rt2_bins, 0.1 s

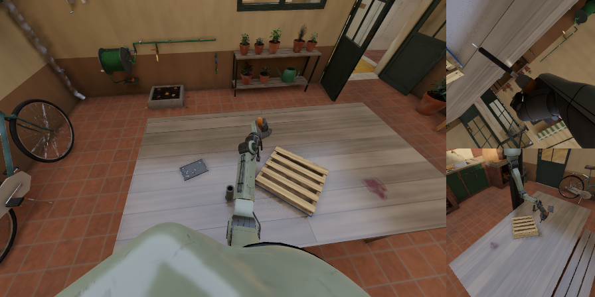R 731 411 221, 97 -24 6, 24 92 -30, 0, tips 44 76 123, 27 49 78, 7 48 78, -14 45 70. Base. Head 50 50. Camera 80 60 845, 41 49 -77, 76 -64 0

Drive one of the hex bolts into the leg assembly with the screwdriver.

0 142 116 131 136 128 122 255 128 128 128 128 128 128 128 128 128 128 128 128 128 128 128 128 128
